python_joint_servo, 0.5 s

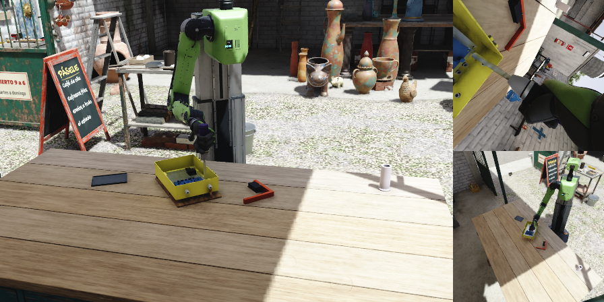R joints 4 18 94 -19 -73, 617 -331 971, 73 -67 -13, 65 75 -13, 0, tips 36 64 103, 20 35 73, 5 35 72, -9 30 67. Torso joints 793. Base. Camera 2179 -751 1590, -88 30 -37, 33 94 -3
arm.servo_j([0.073, 0.316, 1.636, -0.339, -1.278])
arm.gripper.move(0.000)
arm.move_thumb(0.036, 0.064, 0.103)
arm.move_index(0.020, 0.035, 0.073)
arm.move_middle(0.005, 0.035, 0.072)
arm.move_ring(-0.009, 0.030, 0.067)
torso.move(0.793)
base.move(0.000, 0.000, 0.000)

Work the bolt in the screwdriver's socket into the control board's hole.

arm.servo_j([0.071, 0.309, 1.616, -0.320, -1.276])
arm.move_thumb(0.033, 0.074, 0.097)
arm.move_index(0.021, 0.045, 0.051)
arm.move_middle(0.006, 0.044, 0.051)
arm.move_ring(-0.011, 0.043, 0.052)
